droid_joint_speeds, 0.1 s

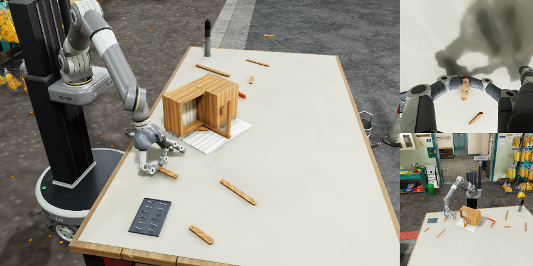R joints 36 41 0 86 0 47 -131, 638 -366 17, 26 -2 -97, 26 97 5, 11, tips 0 -19 158, 30 116 164, 0 15 161, -30 116 164. Torso joints 600. Base. Camera 1125 -1301 855, -27 79 -55, 95 33 0

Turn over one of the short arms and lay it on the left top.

[-0.19, -0.09, -0.18, -0.13, -0.18, 0.38, 0.30, 1.00, 0.000, 0.000, 0.000, 0.000, 0.000, 0.000, 0.000, 0.000, 0.000, 0.000, 0.000, 0.000, 0.000, 0.000, 0.000, 0.00]
